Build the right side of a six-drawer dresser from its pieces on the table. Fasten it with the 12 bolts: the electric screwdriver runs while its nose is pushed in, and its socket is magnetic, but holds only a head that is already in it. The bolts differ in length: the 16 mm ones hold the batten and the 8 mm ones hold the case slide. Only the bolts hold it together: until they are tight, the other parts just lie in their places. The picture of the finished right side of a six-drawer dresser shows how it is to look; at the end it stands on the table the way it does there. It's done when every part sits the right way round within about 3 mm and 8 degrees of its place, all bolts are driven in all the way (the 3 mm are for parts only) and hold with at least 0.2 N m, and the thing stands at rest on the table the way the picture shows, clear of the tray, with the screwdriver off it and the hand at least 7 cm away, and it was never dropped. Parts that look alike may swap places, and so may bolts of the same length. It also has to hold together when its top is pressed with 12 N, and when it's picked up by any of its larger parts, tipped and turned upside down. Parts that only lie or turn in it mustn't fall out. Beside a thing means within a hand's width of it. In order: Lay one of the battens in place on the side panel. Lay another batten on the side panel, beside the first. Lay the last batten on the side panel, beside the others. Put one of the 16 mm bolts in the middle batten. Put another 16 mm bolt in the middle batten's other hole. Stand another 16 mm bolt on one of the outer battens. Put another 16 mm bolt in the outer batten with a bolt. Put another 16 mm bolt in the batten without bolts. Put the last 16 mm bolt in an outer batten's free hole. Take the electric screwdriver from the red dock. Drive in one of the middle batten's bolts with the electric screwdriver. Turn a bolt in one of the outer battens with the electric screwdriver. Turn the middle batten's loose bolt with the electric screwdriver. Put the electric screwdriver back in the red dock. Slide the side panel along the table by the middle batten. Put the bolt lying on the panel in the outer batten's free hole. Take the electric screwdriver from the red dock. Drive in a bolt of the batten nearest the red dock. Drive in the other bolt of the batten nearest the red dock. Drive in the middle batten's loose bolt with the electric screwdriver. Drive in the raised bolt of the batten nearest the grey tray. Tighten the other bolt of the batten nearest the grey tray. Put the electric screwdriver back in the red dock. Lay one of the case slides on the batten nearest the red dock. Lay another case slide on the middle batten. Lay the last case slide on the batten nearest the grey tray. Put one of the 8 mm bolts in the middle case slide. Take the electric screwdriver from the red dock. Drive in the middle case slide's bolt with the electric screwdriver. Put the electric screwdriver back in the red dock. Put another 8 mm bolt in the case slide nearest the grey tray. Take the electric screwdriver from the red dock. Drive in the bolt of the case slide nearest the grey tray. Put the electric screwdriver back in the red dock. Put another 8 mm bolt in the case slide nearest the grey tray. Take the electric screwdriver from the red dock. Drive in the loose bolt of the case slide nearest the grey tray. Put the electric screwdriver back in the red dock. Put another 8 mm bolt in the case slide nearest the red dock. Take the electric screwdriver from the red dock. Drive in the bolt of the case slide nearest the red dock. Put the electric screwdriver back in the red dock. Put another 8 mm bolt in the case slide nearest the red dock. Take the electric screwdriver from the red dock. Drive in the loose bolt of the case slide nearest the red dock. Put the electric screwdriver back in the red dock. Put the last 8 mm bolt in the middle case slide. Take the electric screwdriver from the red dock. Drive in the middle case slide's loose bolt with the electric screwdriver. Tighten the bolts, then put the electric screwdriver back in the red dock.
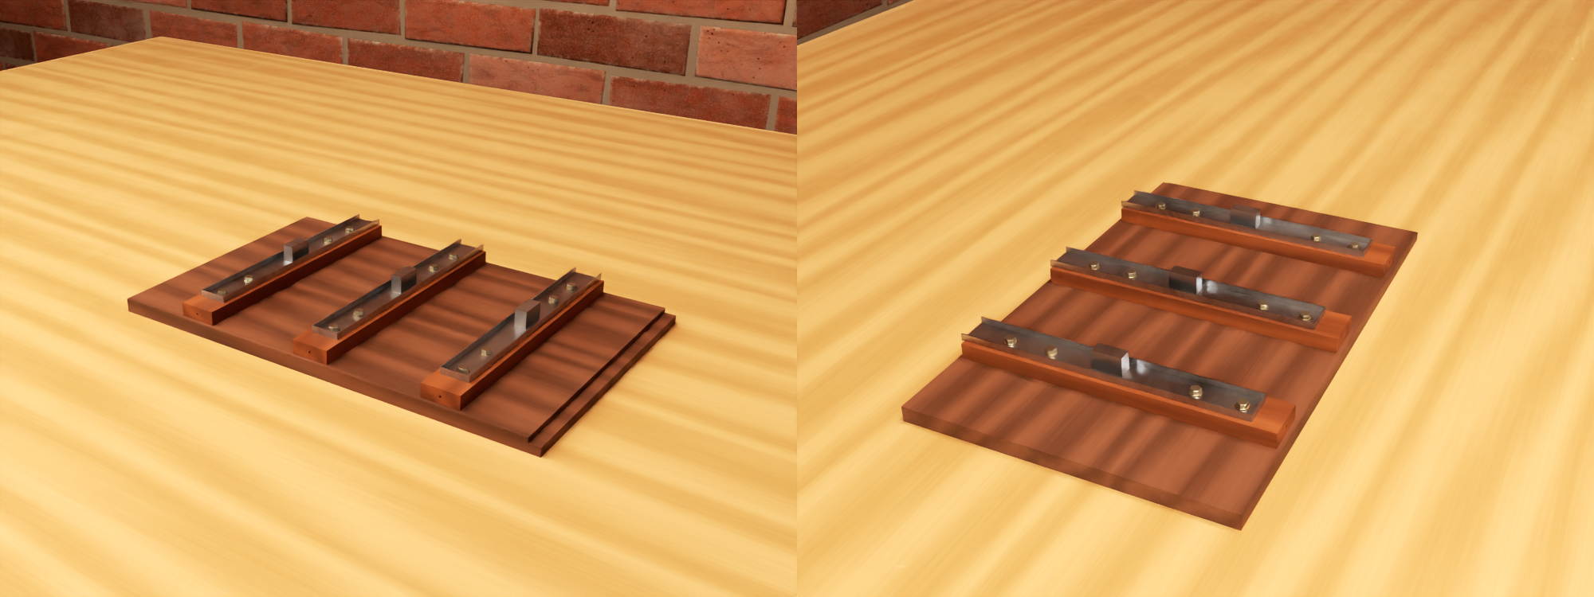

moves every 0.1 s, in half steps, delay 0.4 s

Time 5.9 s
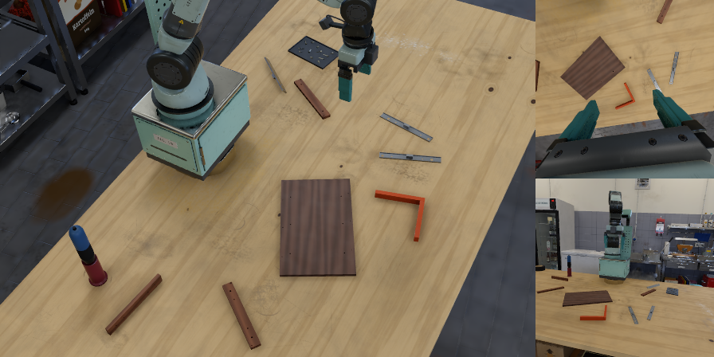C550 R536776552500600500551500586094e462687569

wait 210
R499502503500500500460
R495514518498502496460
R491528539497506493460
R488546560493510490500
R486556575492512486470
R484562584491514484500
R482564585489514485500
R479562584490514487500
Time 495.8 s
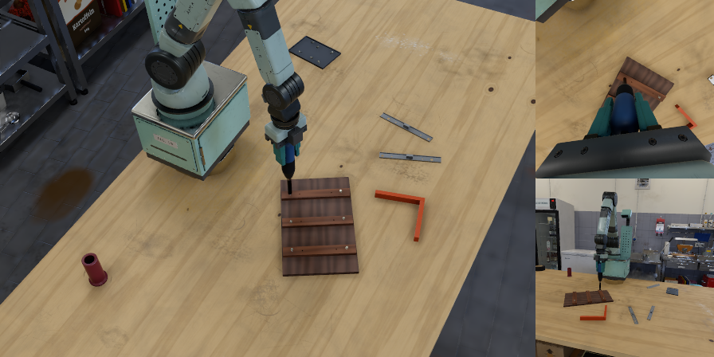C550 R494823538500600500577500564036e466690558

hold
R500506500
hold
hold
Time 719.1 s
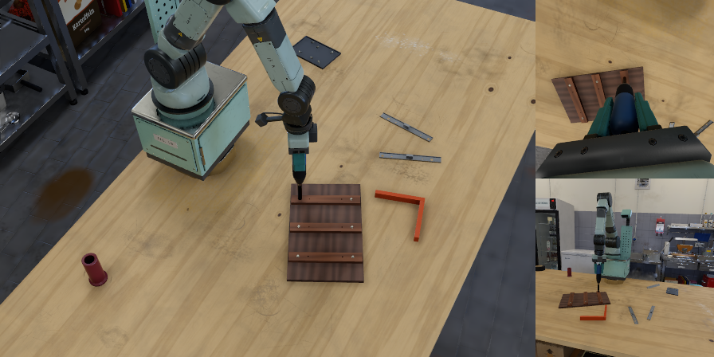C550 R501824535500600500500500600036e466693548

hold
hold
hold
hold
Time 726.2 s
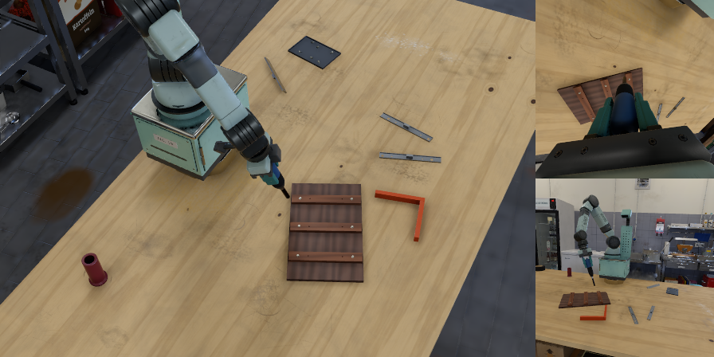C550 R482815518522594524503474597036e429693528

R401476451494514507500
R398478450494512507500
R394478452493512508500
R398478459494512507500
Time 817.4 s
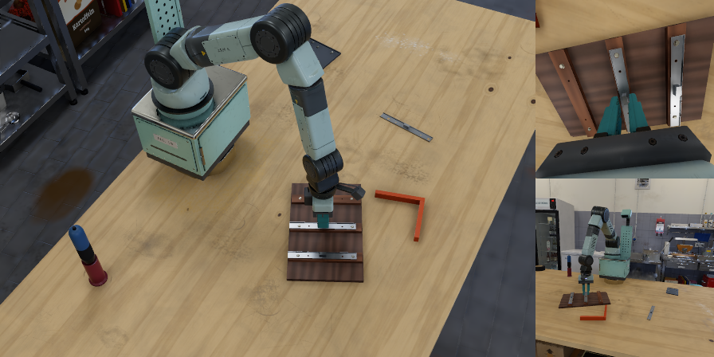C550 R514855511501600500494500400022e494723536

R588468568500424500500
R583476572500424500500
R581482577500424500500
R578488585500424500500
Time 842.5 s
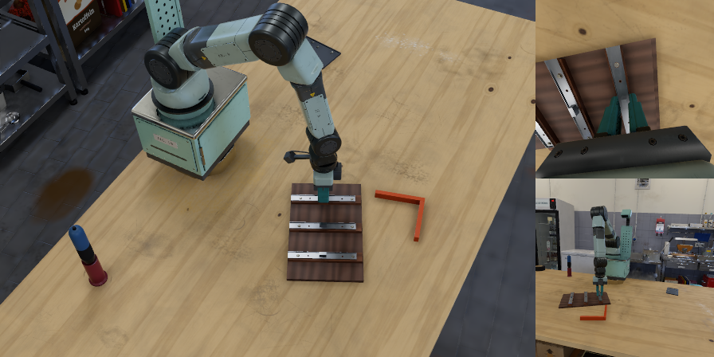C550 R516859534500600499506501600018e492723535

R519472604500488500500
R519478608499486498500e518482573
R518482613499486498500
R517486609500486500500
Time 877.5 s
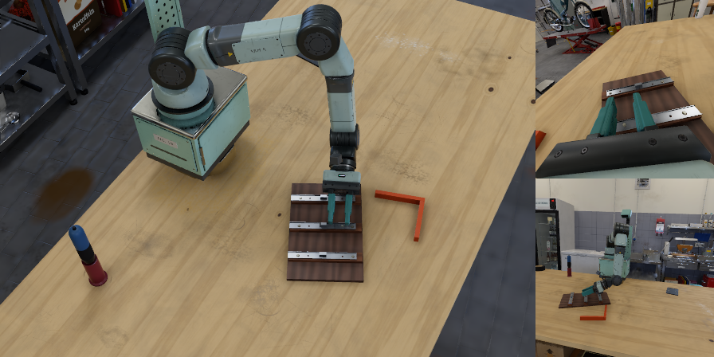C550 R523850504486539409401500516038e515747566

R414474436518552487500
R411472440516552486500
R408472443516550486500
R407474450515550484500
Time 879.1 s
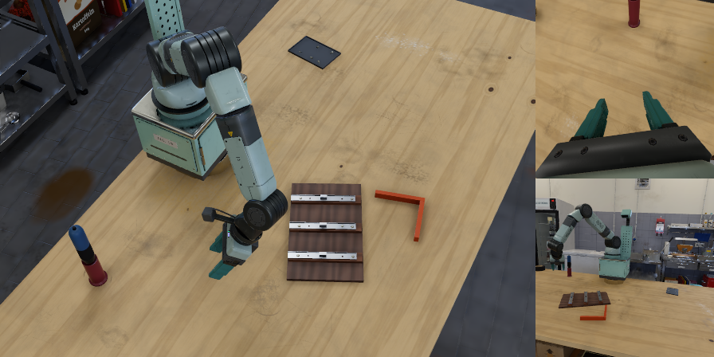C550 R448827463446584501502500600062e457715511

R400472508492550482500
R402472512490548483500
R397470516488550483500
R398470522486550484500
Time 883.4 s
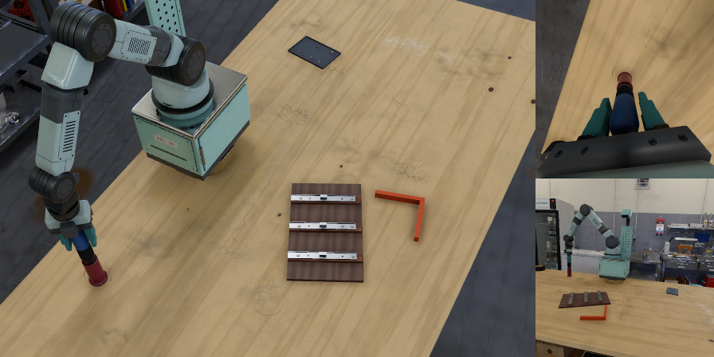C550 R370828479500600500599500517048e397704521

R500500500500500500461
hold
hold
hold
hold
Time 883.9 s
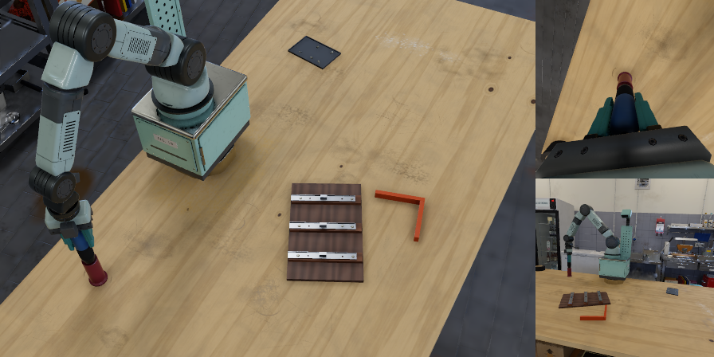C550 R370828479500600500599500517036e397704521

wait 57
R500494500
R499480498
R499460498
R499440498
R499424498
R500412500
R503408501
R513406499498502501500
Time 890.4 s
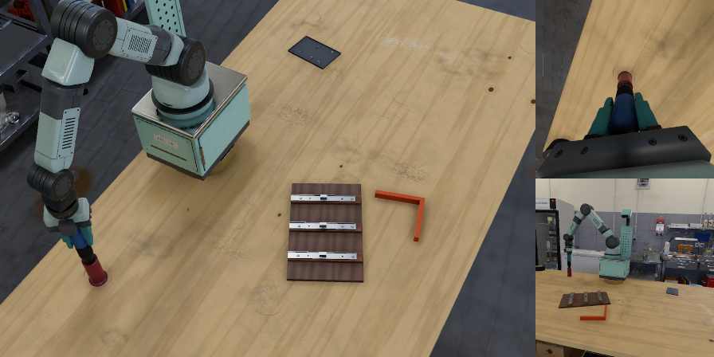C550 R370824479500600500599500517036e398703523

R534422498500504500500
R570450499500506500500
R598480499500510500500
R615494500500512500500
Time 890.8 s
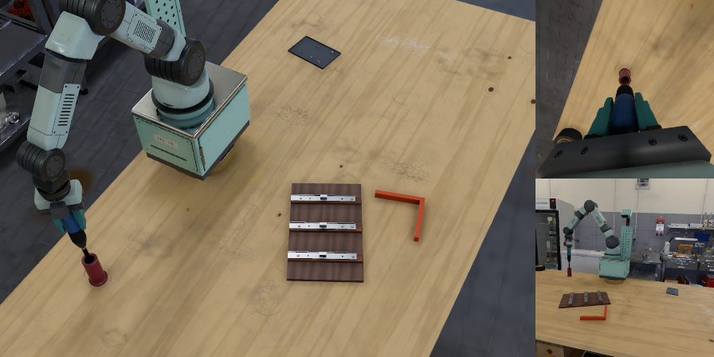C550 R370807479500600500599500517036e403695531

R614500505499512498500
R613504506499510498500
R613504508500510500500
R614506509500510500500
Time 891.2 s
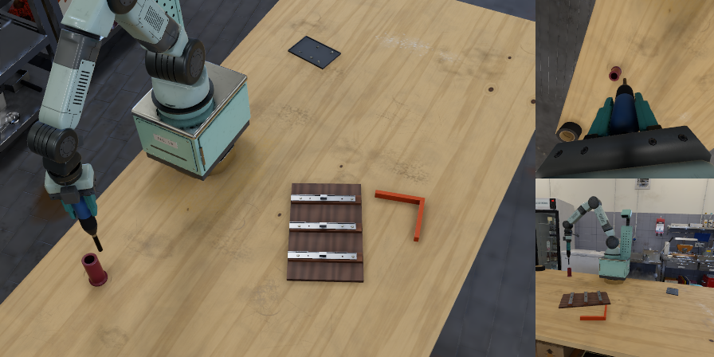C550 R383796479499600500599501512036e412689538

R614506509499510498500
R613508512501510497500
R614510514502510499500
R612510515500510500500
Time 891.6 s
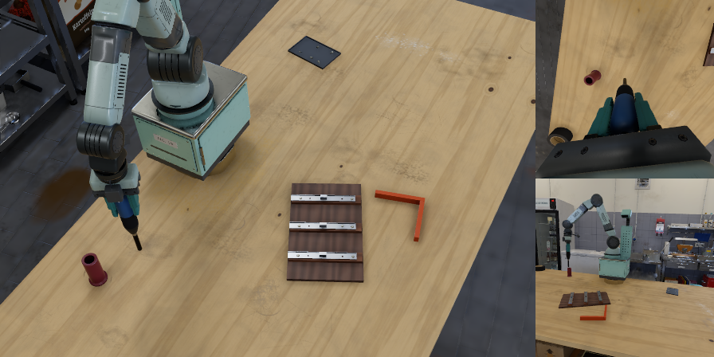C550 R407797480499600499600501504036e421687541

R611510517500510500500
R608512519500510500500
R610514520500510500500
R611514522499512498500e538508491
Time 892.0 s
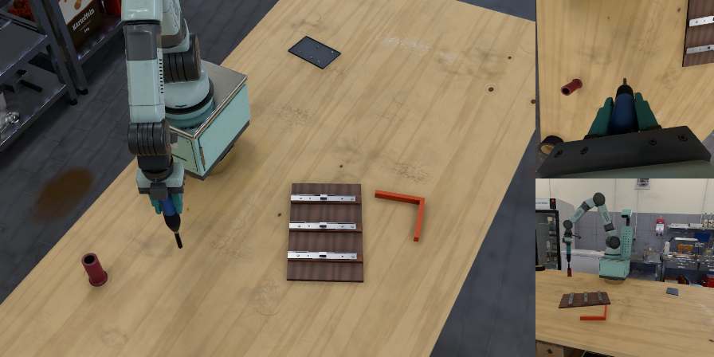C550 R431799482500600500600500497036e429686542

R612512524499512498500
R611514526500510500500
R610514529500510500500
R609516532500510500500
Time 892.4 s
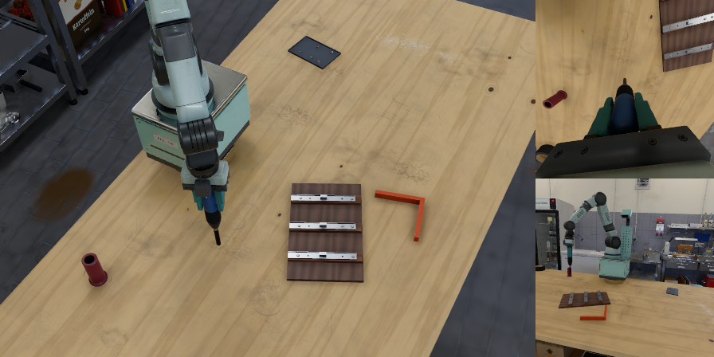C550 R453802485499600500599501489036e438687542

R610516533499510498500
R610520533499510498500
R608520534499510498500
R608522539500510500500
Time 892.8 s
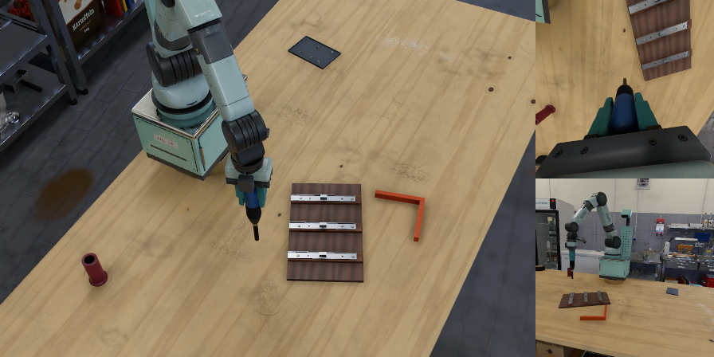C550 R476806490499600500598501482036e447689540

R602520539500510500500
R595522540500510500500
R584522534500510500500
R568520528
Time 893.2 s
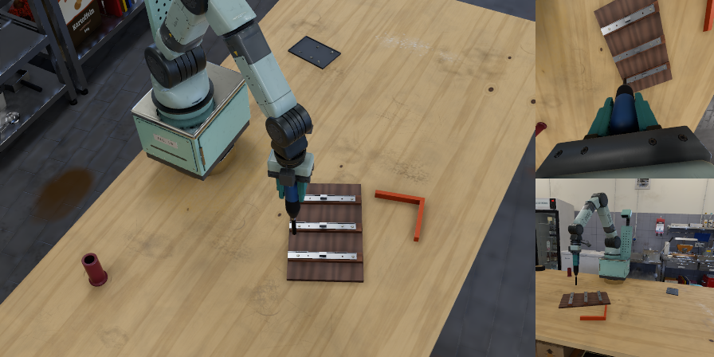C550 R499810497500600499597500474036e460694540

R551520521499504498500
R530520513499504498500
R514518507
hold
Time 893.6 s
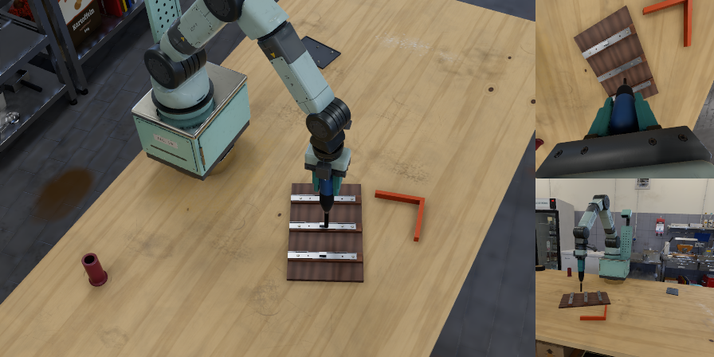C550 R519815505499600499595501467036e473700542

hold
hold
hold
hold
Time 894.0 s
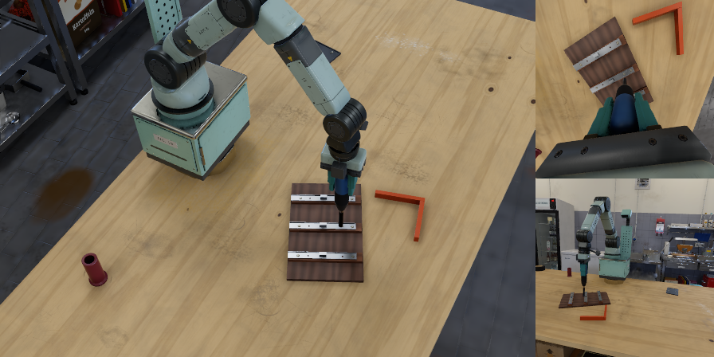C550 R526819508500600499594500465036e478704542

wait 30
R502500505
R504504514
R505508515
R503510512
R501508506
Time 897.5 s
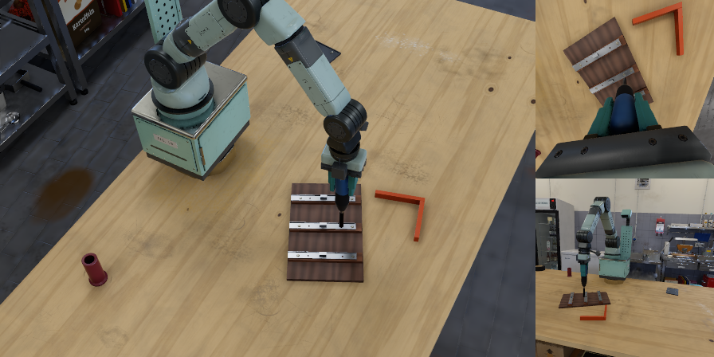C550 R526820508500600499594500465036e478704542

hold
hold
hold
hold
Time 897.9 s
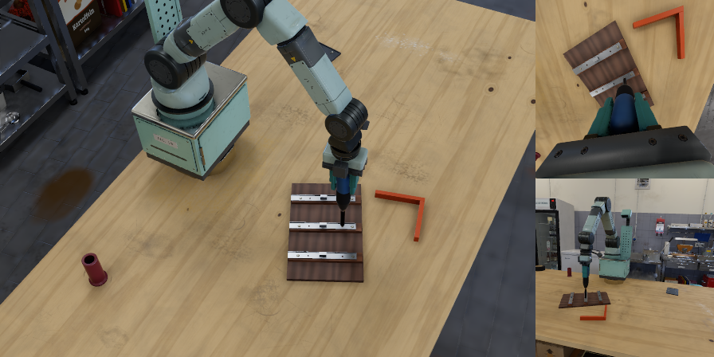C550 R527822510500600499594500465036e480704543

hold
R500498500
R500502500
R500506500
R500510500
R500508500
R500510500
hold
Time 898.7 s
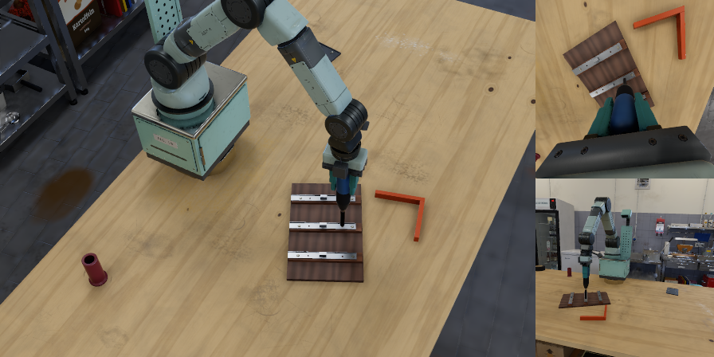C550 R527823510500600499594500465036e480705543

R498506501500500500500
hold
R498506501
hold
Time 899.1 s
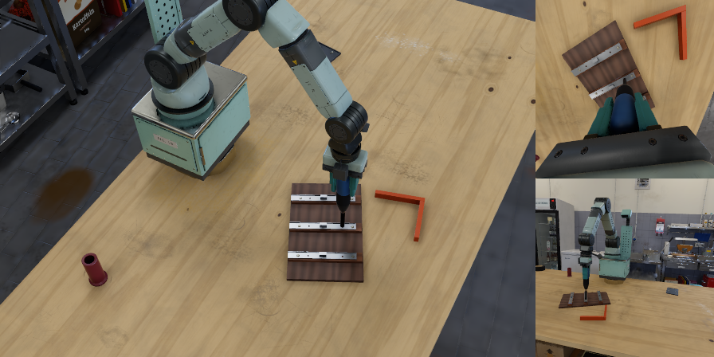C550 R527824511500600499594500465036e481706542

R500506500
R500508500
hold
R498506501
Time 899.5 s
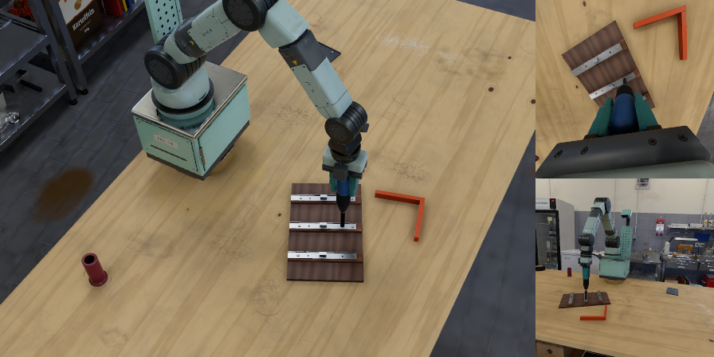C550 R527824511500600499594500465036e481706542

hold
hold
hold
hold
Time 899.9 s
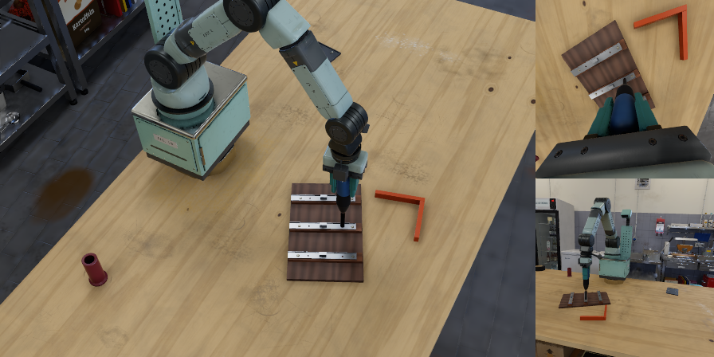C550 R527825511500600500594500465036e481706542

hold
hold
Re517504519
hold
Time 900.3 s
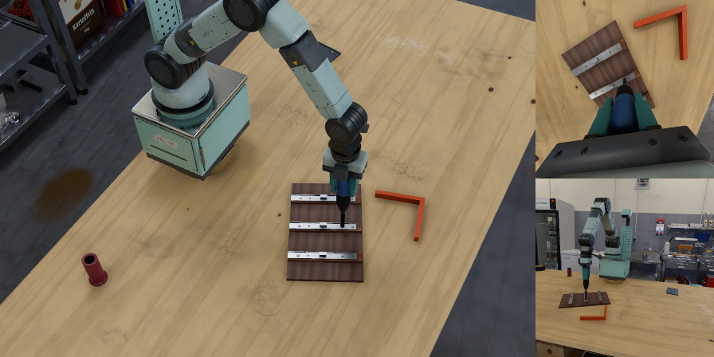C550 R527825511500600499594500465036e481706542

R500506500
hold
R498508501
hold
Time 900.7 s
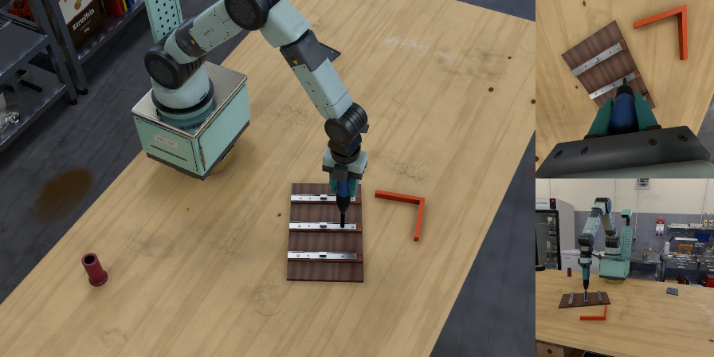C550 R527825510500600500594500465036e482706543

R498506501
hold
hold
R500508500
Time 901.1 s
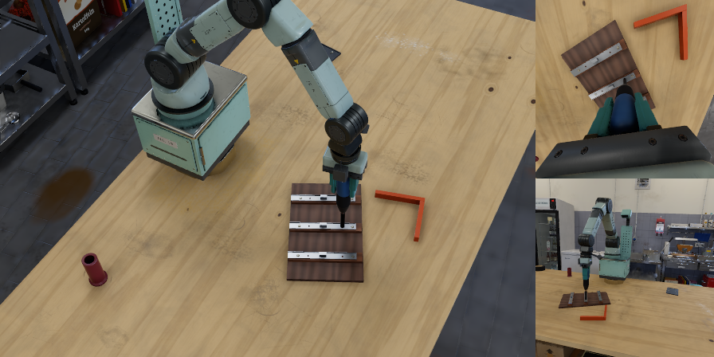C550 R527825511500600499594500465036e483706544

hold
R498506501
hold
R498506501
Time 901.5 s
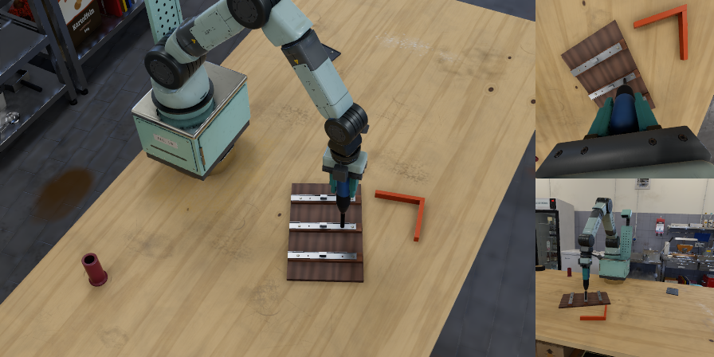C550 R527825511500600500594500465036e483706544

hold
hold
R500508500
hold
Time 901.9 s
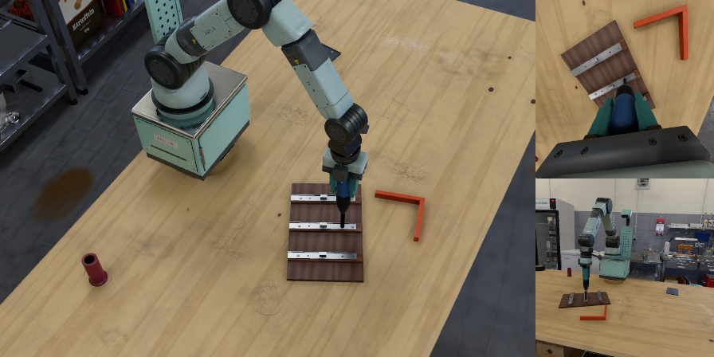C550 R527825510500600500594500465036e483706544

R498506501
hold
hold
hold
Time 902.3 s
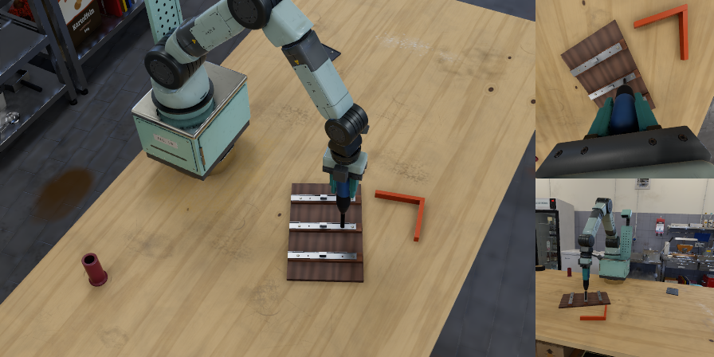C550 R527825510500600500594500465035e483707544

hold
hold
Re517506519
hold
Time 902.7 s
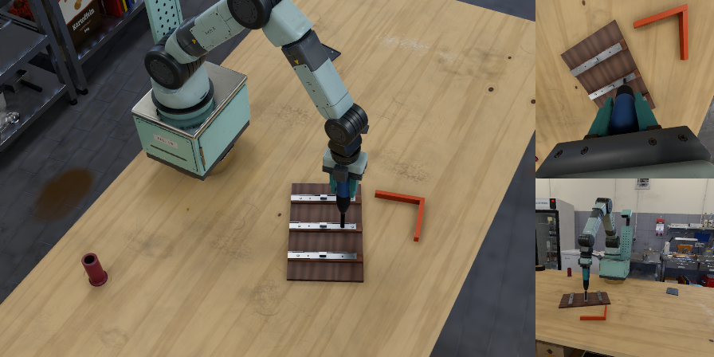C550 R527825510500600500594500465035e483706544

hold
hold
hold
hold
